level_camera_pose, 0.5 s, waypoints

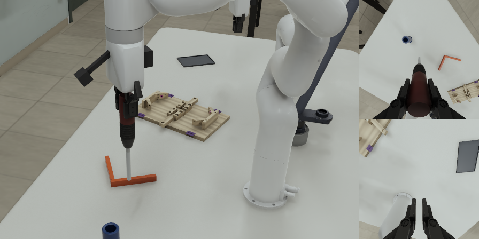R 247 646 1801, 0 100 -1, -22 1 98, 11. L -94 519 934, 1 100 0, -50 1 87, 34. Camera 896, 2 51 86, 100 -4 0
R562661700500600499478501598011 L477630484501600500450501587034

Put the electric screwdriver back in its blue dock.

R562661700500600500478500598011 L470635458501600500450501587000
